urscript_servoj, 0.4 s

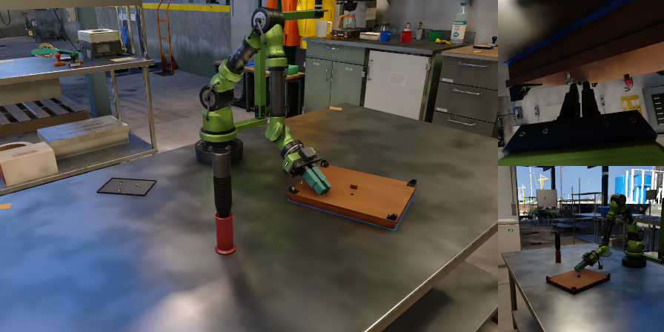R joints -17 35 -13 137 20 -59 24, 460 19 45, 87 -3 -50, 3 100 0, 11. Camera 1079 -730 534, -71 57 -40, 63 78 -2
servoj([-0.2984, 0.6172, -0.2201, 2.3869, 0.3566, -1.0310, 0.4172])
rq_move(226)

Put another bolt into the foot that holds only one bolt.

servoj([-0.2980, 0.6168, -0.2199, 2.3859, 0.3556, -1.0292, 0.4162])
rq_move(255)
